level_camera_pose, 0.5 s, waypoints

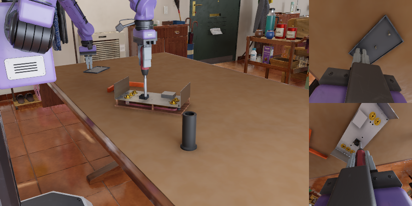R -40 220 1015, -1 100 0, 44 1 -90, 28. L -392 365 1614, -1 100 3, 98 0 20, 7. Base. Camera 1155, -1 35 94, 100 2 0
R490555504499600500544501410028 L402591653499600503598500520007 B500500500

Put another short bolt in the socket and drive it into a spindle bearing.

R490551504500600500544501410000 L402591653499600503598500520008
